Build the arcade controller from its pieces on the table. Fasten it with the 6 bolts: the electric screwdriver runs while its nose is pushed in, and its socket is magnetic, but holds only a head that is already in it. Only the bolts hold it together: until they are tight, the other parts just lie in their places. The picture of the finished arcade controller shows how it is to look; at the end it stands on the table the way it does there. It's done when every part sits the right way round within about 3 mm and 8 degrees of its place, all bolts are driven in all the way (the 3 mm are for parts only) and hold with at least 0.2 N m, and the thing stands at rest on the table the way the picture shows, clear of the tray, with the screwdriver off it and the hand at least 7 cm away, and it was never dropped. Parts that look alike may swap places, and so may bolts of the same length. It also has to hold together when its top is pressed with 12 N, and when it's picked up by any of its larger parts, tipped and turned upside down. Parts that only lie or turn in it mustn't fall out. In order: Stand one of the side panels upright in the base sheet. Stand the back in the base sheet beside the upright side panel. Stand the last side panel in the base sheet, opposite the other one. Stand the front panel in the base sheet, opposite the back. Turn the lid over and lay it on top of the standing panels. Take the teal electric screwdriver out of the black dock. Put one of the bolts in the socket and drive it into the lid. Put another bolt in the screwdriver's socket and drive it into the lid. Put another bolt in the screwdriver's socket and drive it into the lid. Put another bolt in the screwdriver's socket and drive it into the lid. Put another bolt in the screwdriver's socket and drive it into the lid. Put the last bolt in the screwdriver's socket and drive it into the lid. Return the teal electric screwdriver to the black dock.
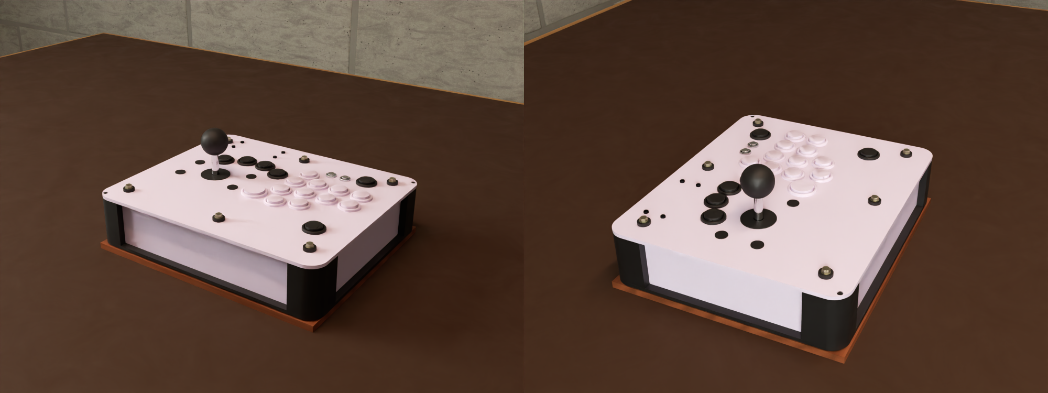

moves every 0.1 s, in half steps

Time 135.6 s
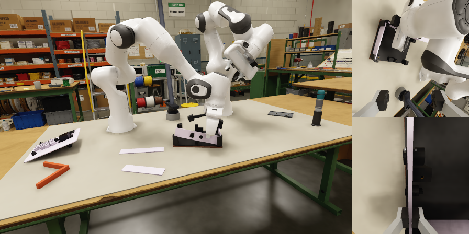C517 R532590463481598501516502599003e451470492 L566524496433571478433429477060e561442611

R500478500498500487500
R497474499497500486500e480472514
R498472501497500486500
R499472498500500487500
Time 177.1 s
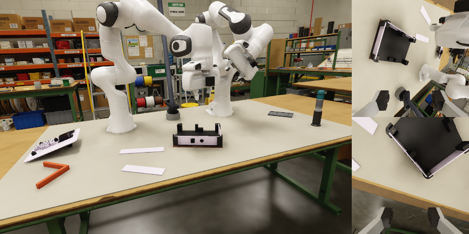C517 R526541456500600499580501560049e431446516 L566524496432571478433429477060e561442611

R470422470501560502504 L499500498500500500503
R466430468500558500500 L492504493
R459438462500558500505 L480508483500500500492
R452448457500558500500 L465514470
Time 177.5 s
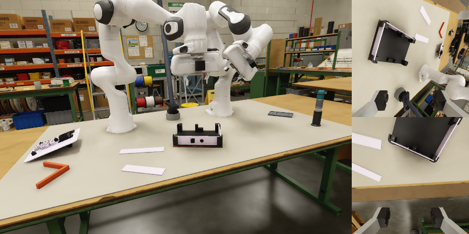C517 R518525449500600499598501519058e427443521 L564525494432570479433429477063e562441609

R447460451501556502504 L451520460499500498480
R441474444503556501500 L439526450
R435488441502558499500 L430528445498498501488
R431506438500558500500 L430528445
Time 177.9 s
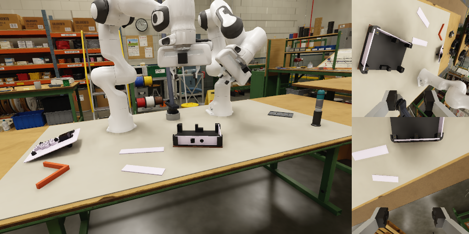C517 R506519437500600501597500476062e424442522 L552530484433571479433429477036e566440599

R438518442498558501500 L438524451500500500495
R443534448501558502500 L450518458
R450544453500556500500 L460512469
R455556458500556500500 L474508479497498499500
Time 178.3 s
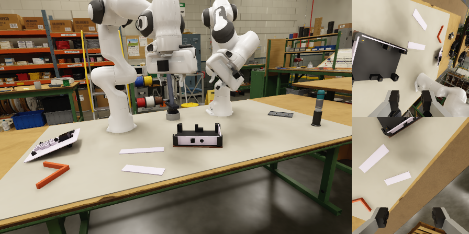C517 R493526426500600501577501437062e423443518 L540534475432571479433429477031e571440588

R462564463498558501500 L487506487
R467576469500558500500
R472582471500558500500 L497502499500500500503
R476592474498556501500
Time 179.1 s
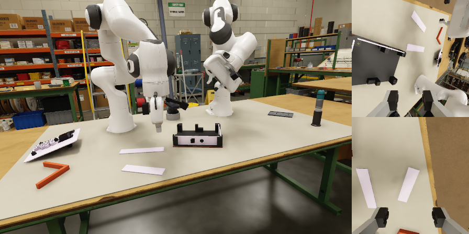C517 R481562414500600501500501400062e426451500 L538535473433571478433429478031e571440587

R485592487498548501500
R489578492500534500500
R496562497499518498500
R499540498
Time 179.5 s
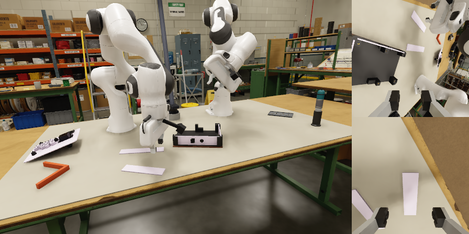C517 R479579412501600501473501404062e430458492 L538535473433571478433429478030e571440587

R501524502
R501510502
hold
hold
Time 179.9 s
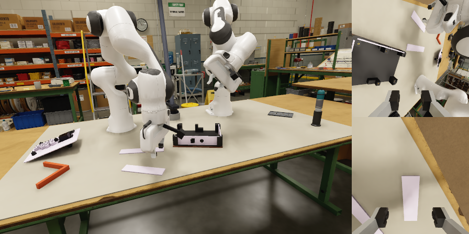C517 R479582413501600501473501404062e430459491 L538535473433571478433429478030e571440587

hold
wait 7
R500506500
R500518500500500500497
R500540500500500500507
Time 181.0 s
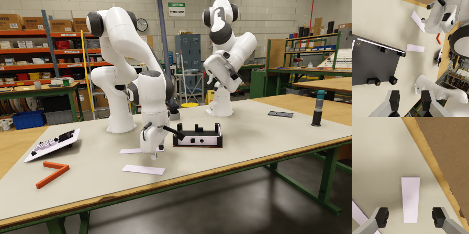C517 R479585413501600501473501404062e431460490 L538535473433571478433429478030e571440587

R499562498
R500570500
R500564500
R501548502
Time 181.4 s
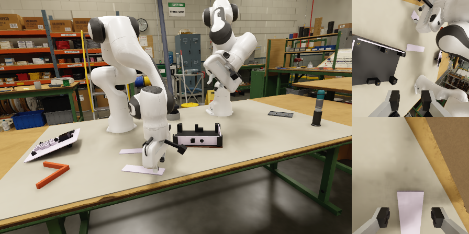C517 R479598413501600501473501404059e434467484 L538535473433571478433429478030e571440587

R498532501
R500514500500500500503
R500506500
R502504499500500500496
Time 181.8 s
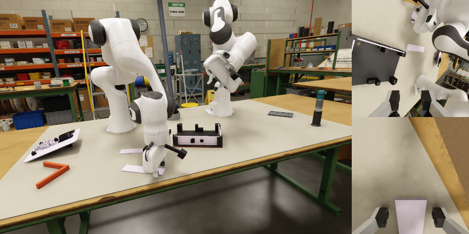C517 R479602413501600501473501404062e435470482 L538535473433571478433429478030e571440587

R502504499
hold
R500502500
R499502498
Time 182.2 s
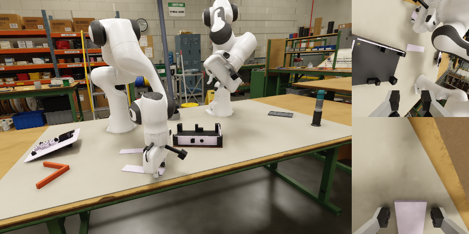C517 R479602413501600501473501404058e435470481 L538535473433571478433429478030e571440587

R500504500
hold
R500502500
hold
R498502501
R498502501500500500460
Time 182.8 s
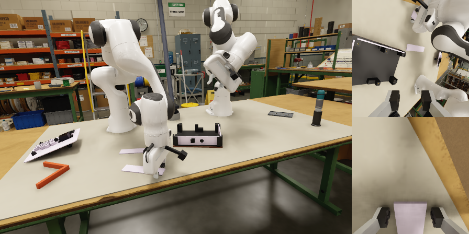C517 R479603413501600501473501404058e435471481 L538535473433571478433429478030e571440587

R500502500500500500460
R500500500500500500460
R500500500500500500460
R500500500500500500460
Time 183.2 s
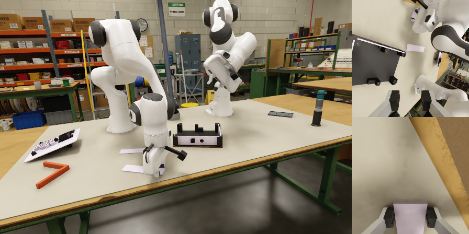C517 R479603413501600501473501404043e435471481 L538535473433571478433429478030e571440587

R500500500500500500490
R500500500500500500490
R500500500500500500490
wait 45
R500494500
R500484500
R500466500
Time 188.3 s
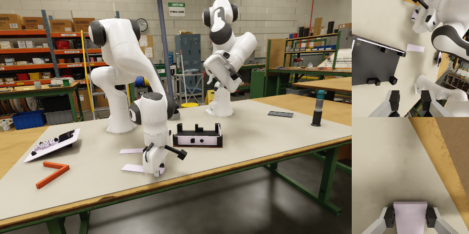C517 R479602413501600501473501404042e435470482 L538535473433571478433429478030e571440587

R500444500
R508426503501504497500
R521416512505512493500
R539420525512522488500
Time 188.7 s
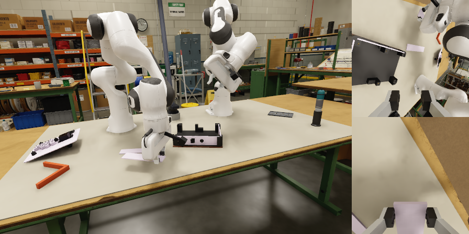C517 R481588414504600502469503405042e431462488 L538535473433570478433429478030e571440587

R557428534514532479500
R570442541518538473500
R579450542522540471500
R580454541523540471500
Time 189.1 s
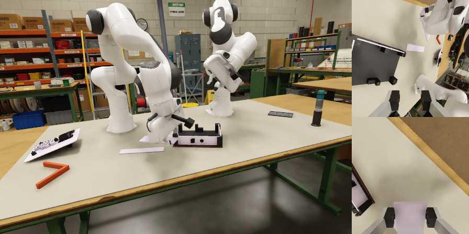C517 R494574422523597510447521418042e429456494 L538535473433570478433429478030e571440587

R581454542526540472500
R578452544526540472500
R578452544529540472500
R578452544531540473500
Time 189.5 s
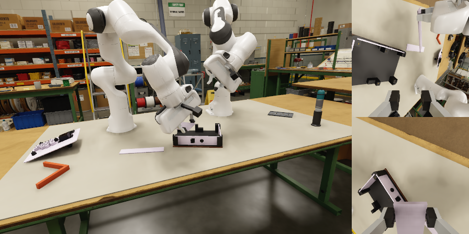C517 R511564431546587518433547443042e428454497 L538535473433571478433429478030e571440587

R578452546534538474500
R576452545533532477500
R570452539528526480500
R562452530518518487500
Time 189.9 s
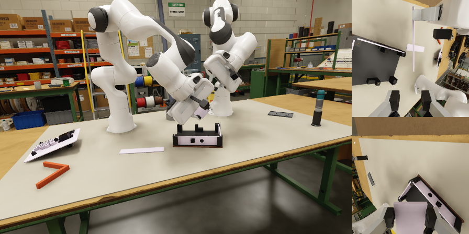C517 R527554440564573522432568473042e429452500 L538535473433571478433429478030e571440587

R549456523510510493500
R537466515
R523478506
R513488503
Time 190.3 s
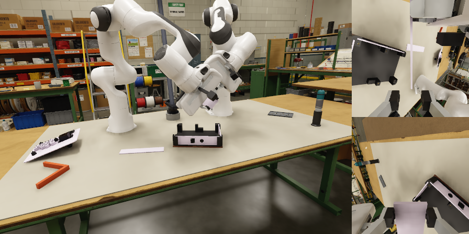C517 R535547444567570523433571479042e430451502 L538535473433571478433429478030e571440587

R505496502
hold
hold
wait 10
L498500501500500500496
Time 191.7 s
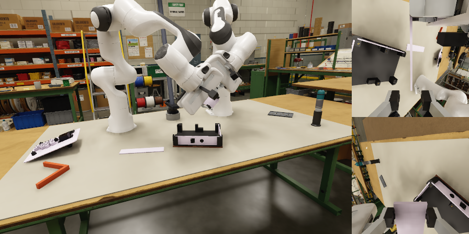C517 R536546444568570523433571479042e430451502 L538535473433571478433429478030e571440587

L493506499
L487512495501500502491
L475524490
L466532486500500500497
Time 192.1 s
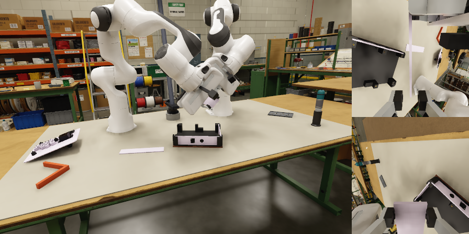C517 R536546444568570523433571479042e430451502 L536538472432570478434429478021e572440583

L465534488
L473528491
L479522495
L487516495
